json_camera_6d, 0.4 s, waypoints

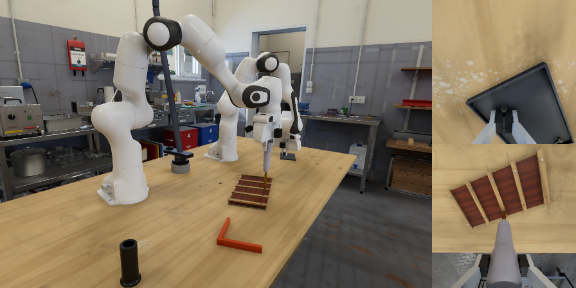R 217 12 1055, -1 98 22, 59 -17 79, 34. L 465 62 1703, -2 97 23, 72 18 -67, 2. Camera 464, 2 -97 -23
{"right": {"position": [0.217, 0.012, 1.055], "rotation": [-0.807, -0.136, 0.574, 0.590, -0.171, 0.789], "gripper": 0.034}, "left": {"position": [0.465, 0.062, 1.703], "rotation": [0.692, -0.152, 0.705, 0.721, 0.177, -0.670], "gripper": 0.002}}

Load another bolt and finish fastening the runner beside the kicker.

{"right": {"position": [0.217, 0.013, 1.056], "rotation": [-0.809, -0.139, 0.572, 0.588, -0.174, 0.790], "gripper": 0.025}, "left": {"position": [0.465, 0.059, 1.703], "rotation": [0.693, -0.152, 0.705, 0.720, 0.178, -0.670], "gripper": 0.000}}
